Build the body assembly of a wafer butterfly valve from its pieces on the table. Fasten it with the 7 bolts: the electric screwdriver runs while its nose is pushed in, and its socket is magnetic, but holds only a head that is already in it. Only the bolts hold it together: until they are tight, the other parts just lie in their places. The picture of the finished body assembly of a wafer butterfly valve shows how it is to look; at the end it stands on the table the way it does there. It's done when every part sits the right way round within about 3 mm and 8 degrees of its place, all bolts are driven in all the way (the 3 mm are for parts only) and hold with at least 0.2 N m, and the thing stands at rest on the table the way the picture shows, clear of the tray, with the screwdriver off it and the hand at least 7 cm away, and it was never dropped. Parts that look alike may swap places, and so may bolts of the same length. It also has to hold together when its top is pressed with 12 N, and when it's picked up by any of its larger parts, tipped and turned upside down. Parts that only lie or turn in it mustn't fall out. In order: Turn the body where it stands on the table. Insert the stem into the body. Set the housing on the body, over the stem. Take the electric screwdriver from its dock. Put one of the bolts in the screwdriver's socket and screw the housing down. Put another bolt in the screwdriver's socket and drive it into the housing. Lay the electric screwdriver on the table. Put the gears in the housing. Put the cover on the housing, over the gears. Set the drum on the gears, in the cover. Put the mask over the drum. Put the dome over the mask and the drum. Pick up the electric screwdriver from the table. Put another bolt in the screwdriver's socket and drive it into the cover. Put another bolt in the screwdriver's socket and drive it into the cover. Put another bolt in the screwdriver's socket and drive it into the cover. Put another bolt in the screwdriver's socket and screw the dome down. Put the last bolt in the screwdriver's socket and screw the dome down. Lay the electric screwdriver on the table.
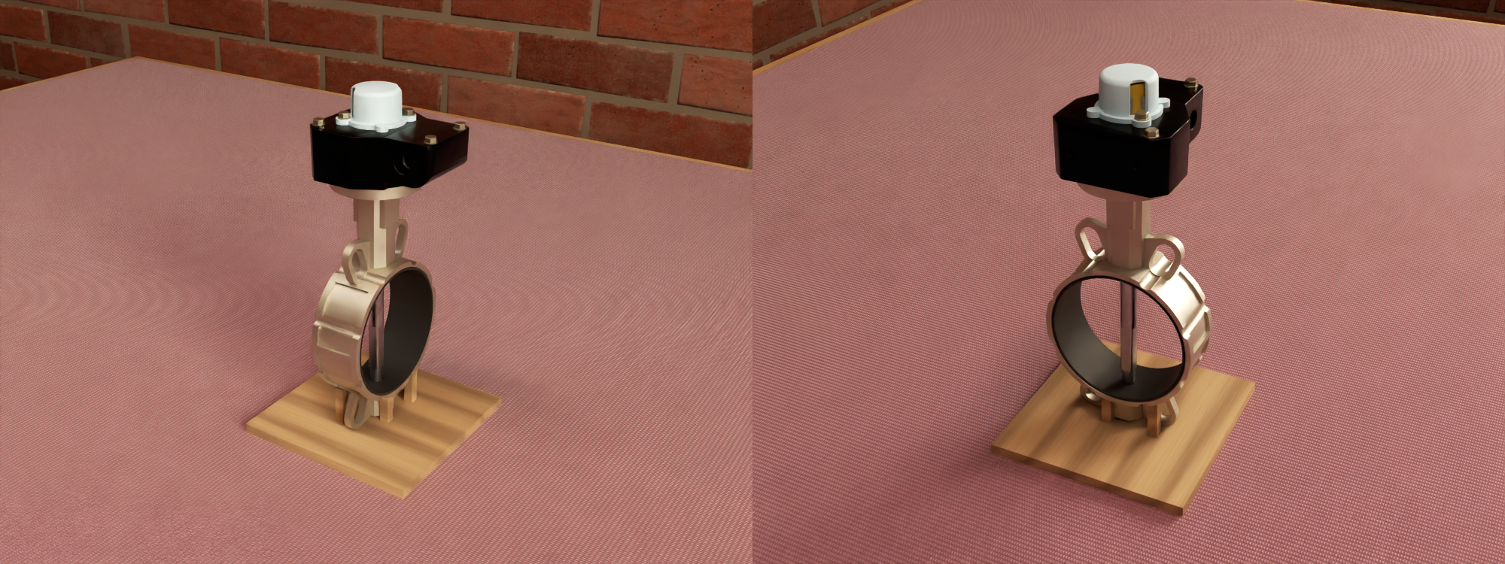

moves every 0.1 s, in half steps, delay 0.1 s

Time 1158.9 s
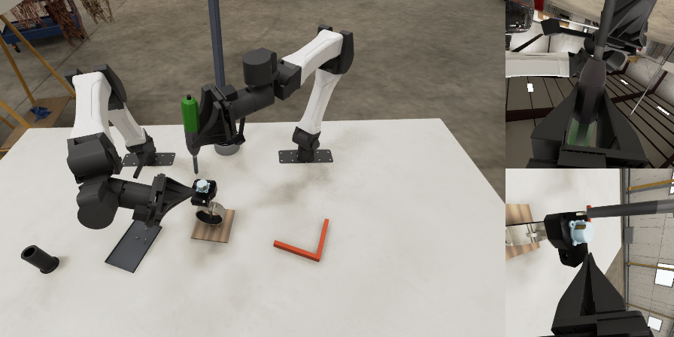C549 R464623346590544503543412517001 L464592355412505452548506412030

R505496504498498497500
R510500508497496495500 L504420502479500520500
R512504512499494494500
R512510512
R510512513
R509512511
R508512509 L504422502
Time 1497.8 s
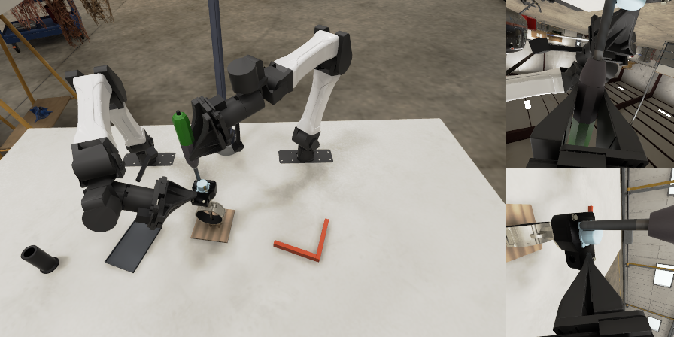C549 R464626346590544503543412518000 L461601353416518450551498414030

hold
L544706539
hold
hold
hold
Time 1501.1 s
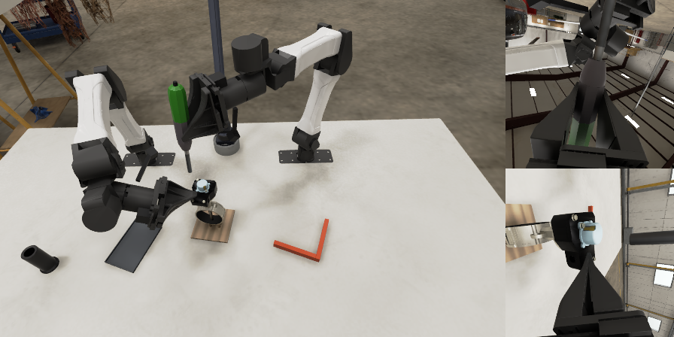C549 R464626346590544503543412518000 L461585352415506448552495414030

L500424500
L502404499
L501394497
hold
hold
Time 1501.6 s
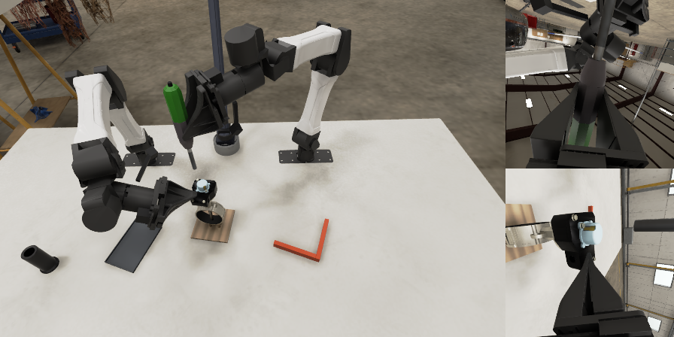C549 R464626346590544503543412518000 L461583352415515449551497414030

L501430497483502515500
hold
hold
hold
hold
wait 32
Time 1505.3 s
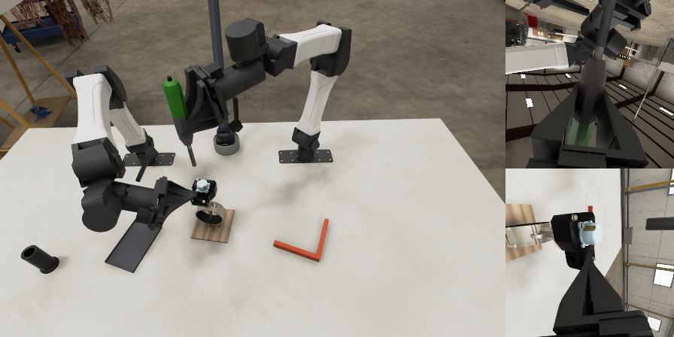C549 R464626346590544503543412518000 L462582352415515449551497414030

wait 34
R489546493504508519500 L499436494
R483520494503504510500 L509458480484494508500
R472488496504498500500 L521488462485486498500
R453482488500502504500 L537512445485478486500
R431486474498508515500 L550534431486474476500
R413482463488518523500 L556560427489472467500
R401482463482522532540 L562582428494472459500
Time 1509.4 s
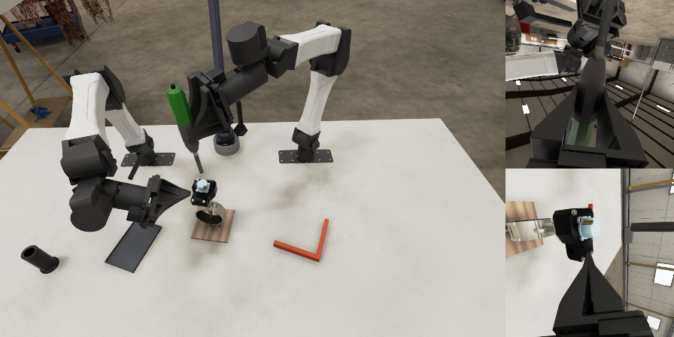C549 R459623344589545501544412518000 L466585348420520444556491418030

R394498463479526538500 L563598437498474454500
R388508464480528545500 L565604449503478454500
R382516463479528547500 L568606462506482452500
R376520464479528550500 L570606470509484453500
R371530472484528551500 L572604480512486453500
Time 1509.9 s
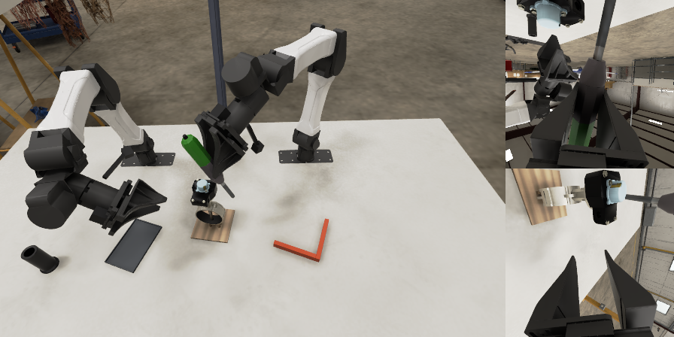C549 R442626337578561484563424516040 L476606341436545437561480423030

R366542482492528553500 L573602489513488452500
R360542492495528554500 L575602502516492453500
R356538497498528555500 L579602511518494452500
R352534507498526555500 L581598519520496451500
R351530516501526556500 L585596526521498450500
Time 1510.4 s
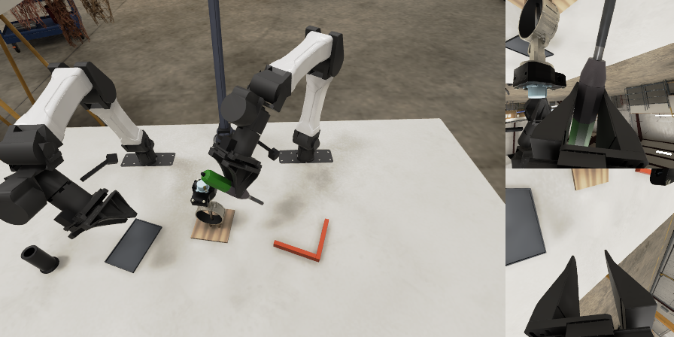C549 R421632332556578470582443506040 L488627342455569443558474423030

R350526526502524555500 L585590533524502451500
R349522536505524555500 L586584539526504450500
R348518546507524554500 L588578545527508451500
R348514554511524554500 L586574551530512452500
R354510564513524553500 L585568556530514452500
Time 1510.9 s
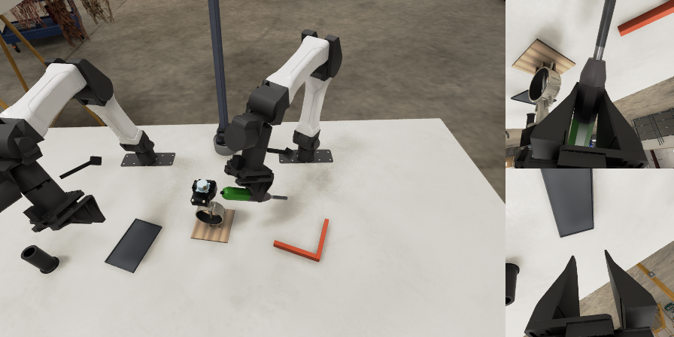C549 R397637334527589464594468492040 L501643350476587458549474417030

R363506568516522551500 L583562557532518453500
R386504566517516544500 L572552555528520458500
R412500559514512536500 L559540548525520464500
R433498552512508528500 L547530544521520469500
R449498547511506522500 L541524541519520473500
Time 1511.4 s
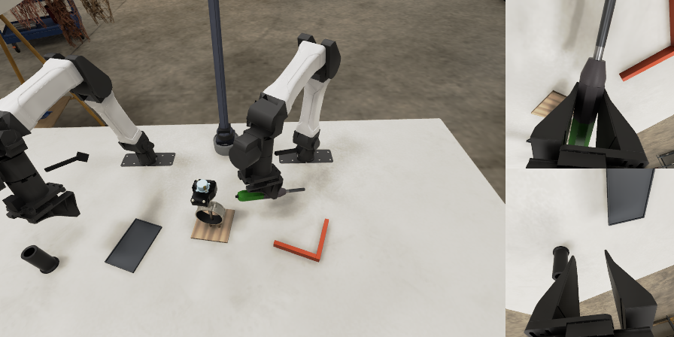C549 R377638341501595469597492478040 L512653361493597477535481408030

R456496543510506517500 L546526545520522472500
R459494541509504515500 L557532552526524466500
R464494538508504514500 L565536562531528463500
R470494536 L571536567535530461500
R479494531505502509500 L567536562533528462500
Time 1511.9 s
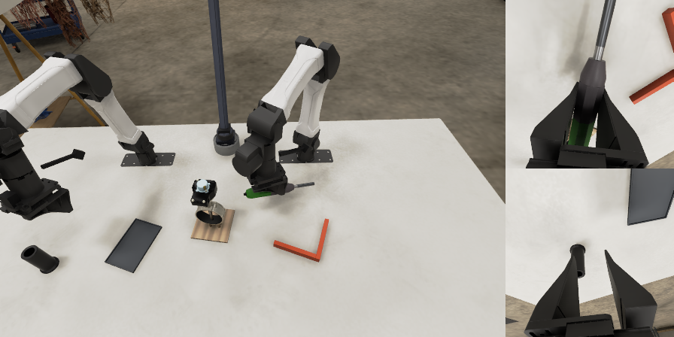C549 R371639344493596472597500475040 L517658368503599488525488404030

L560534553529526466500
L543536533
L525538515510516485500
L514536503
L508536498
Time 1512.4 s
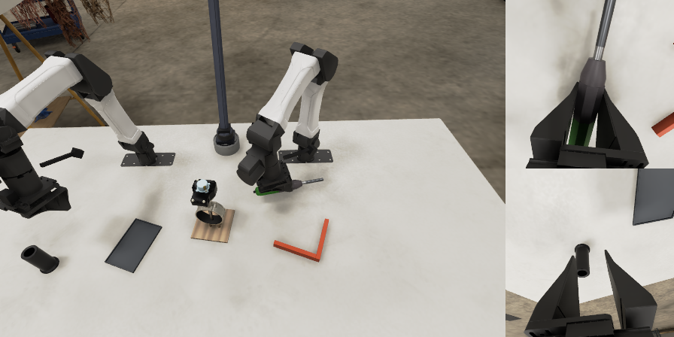C549 R369638346490596473597503474040 L526665377518598505513502401030

L506534494
L506532494497506495500
L507532496
L507530496
L508528498
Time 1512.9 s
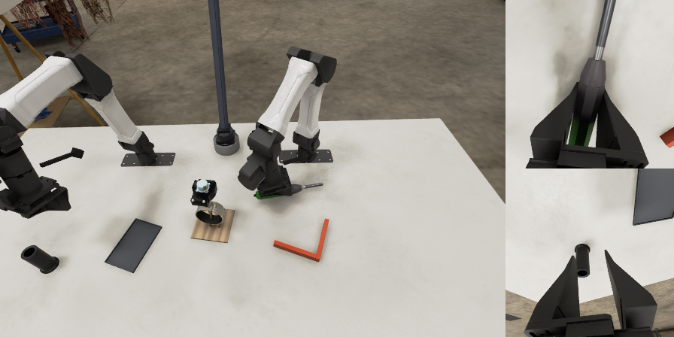C549 R369638346490596473597503474040 L526670377517598504512502401030

L509526499500506493500
L509520499
hold
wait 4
L504504500498502497500
L498500497498500501522
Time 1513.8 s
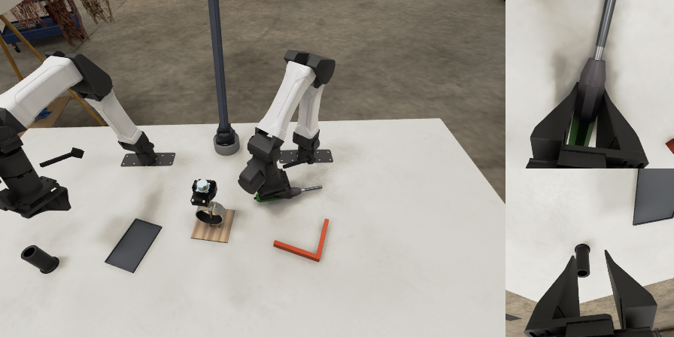C549 R368638346490596473597503474040 L526674377518598504512502401030

hold
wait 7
L498488497
L499466498498500501500
L504446491495494503500
L512430477492486507500
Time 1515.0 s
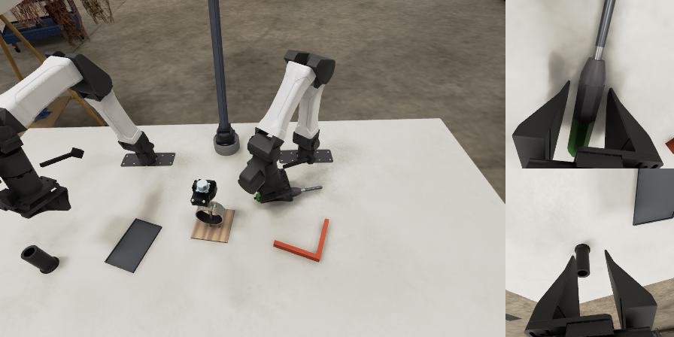C549 R368638346490596473597503474040 L526674377518598505512503401052

L519424458486476511500
L531430447480468514500
L536442443479466515500
L532454444476470514500
L525460448478476513500
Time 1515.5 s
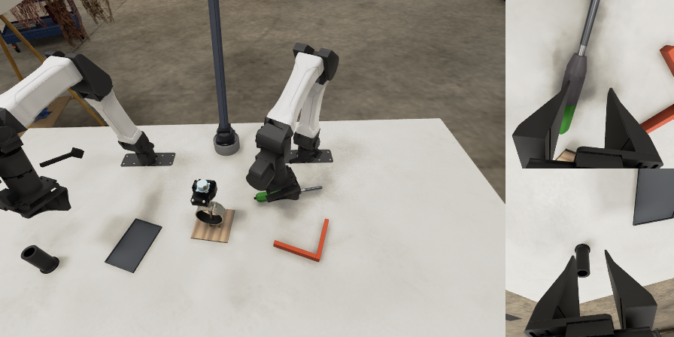C549 R368638346490596473597503474040 L530665370513599499525496403052

L517466455479480512500
L512470462483486510500
L508474470485490509500
L502476473
L498480478488496507500
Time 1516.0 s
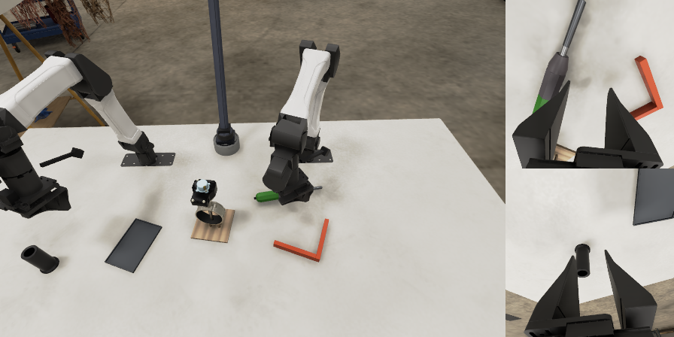C549 R368638346490596473597503474040 L535661365509599494537491408052

hold
hold
hold
hold
hold
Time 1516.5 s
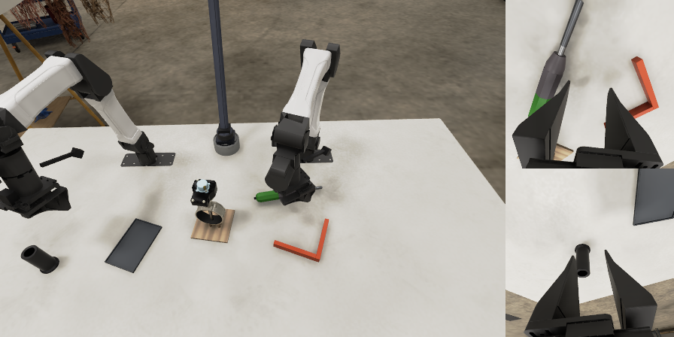C549 R368638346490596473597503474040 L535660365509599493538490408052

hold
hold
hold
hold
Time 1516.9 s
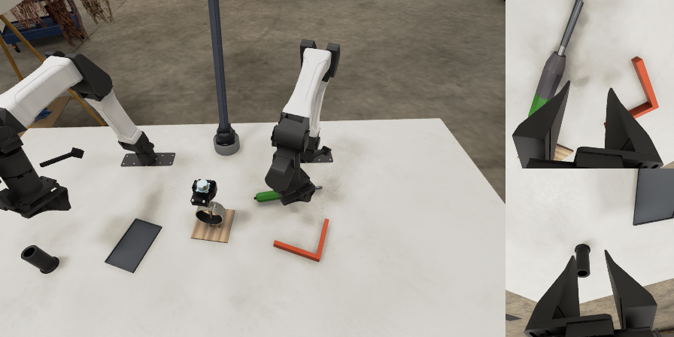C549 R368638346490596473597503474040 L535660365509599493538490408052

L494484482
done
